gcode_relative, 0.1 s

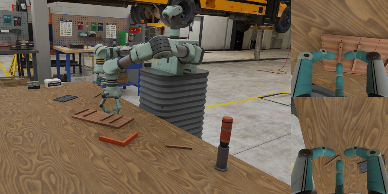R 409 -305 109, 0 1 -100, 91 -42 0, 28, tips 0 -22 132, 19 11 132, -19 11 132. L 530 140 62, -1 5 -100, 90 -43 -3, 28, tips 0 22 132, 19 -11 133, -19 -11 132. Base. Camera 1083 1269 502, -54 -80 -27, -84 55 4

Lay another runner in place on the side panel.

T1 G91 G1 X0.0 Y0.0 Z0.0 A0.0 B0.0 C0.0 S28.0
T2 G91 G1 X-6.2 Y21.2 Z-1.2 A-0.1 B-0.3 C3.7 S27.8
